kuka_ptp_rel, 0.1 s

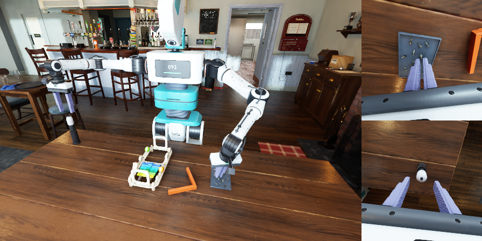R joints 98 101 -92 91 89 -96 -9, 305 -618 234, 0 0 -100, -1 -100 0, 64. L joints 66 45 -88 73 92 -85 -136, 432 302 27, -33 -11 -94, 31 -95 0, 8. Torso joints 405. Base. Camera 1101 245 644, -88 -18 -45, -20 98 1

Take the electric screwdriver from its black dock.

L: PTP_REL {A1 -0.17, A2 -0.08, A3 -0.01, A4 -0.12, A5 -0.07, A6 0.17, A7 -0.06}
L: GRIP(8.8)
